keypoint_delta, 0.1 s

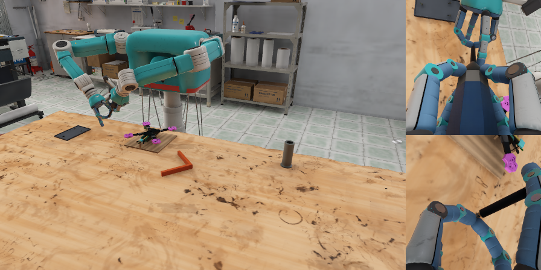R -465 544 1304, 57 74 -35, -53 1 -85, 0, tips 0 -5 111, 75 0 122, 0 6 111, -76 0 122. L -397 447 1229, -48 68 55, -15 -69 71, 27, tips 0 20 122, 20 0 122, 0 -20 122, -20 0 122. Base. Camera 635, 0 44 90, 100 0 0

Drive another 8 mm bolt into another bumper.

R502497498499501500499501500t500509492i501500500m500486488r499500500 L500499500503510490498490511t500475484i464501473m499536473r535501474 B500500500
